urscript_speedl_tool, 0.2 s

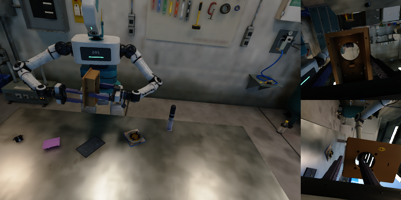R -373 627 904, 100 9 -2, 9 -100 -1, 56. L -298 557 900, -100 -9 2, -2 1 -100, 114. Base. Camera 855, 5 56 83, 100 -9 0

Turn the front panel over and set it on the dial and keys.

speedl(in_tool([0.005, -0.005, -0.054, 0.00, 0.00, 0.00]), a=5) # right
rq_move(144) # right
speedl(in_tool([-0.002, 0.000, 0.000, 0.00, 0.00, 0.00]), a=5) # left
rq_move(48) # left
set_base([0.000, 0.000, 0.00])
